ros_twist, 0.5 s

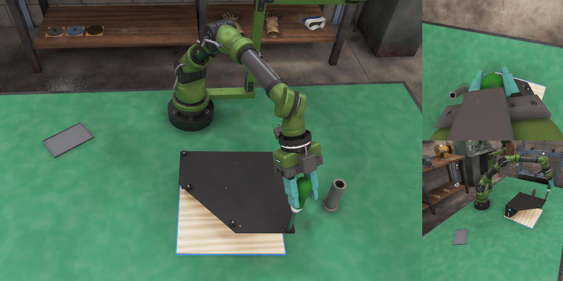R 573 232 287, 47 19 -86, 37 -93 0, 40. Camera 1041 -29 1005, -67 7 -74, 8 100 3

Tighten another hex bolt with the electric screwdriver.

twist: {linear: {x: -0.010, y: -0.073, z: 0.062}, angular: {x: 0.00, y: 0.00, z: -0.10}}
gripper: {position: 0.030}
